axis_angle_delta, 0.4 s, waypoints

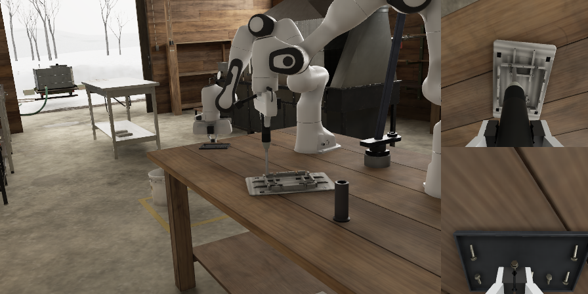R 386 -734 34, 0 0 -100, -79 61 0, 2. L 510 -26 245, 3 0 -100, -34 -94 -1, 32. Camera 1281 1202 523, -42 -87 -24, -89 45 -6

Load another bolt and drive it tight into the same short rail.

right position: 0.4 6.5 4.0; rotation: 0.36 0.16 -0.92 26.7; gripper: 0.0
left position: -3.6 -8.9 4.1; rotation: -0.35 -0.04 -0.94 0.4; gripper: 0.0
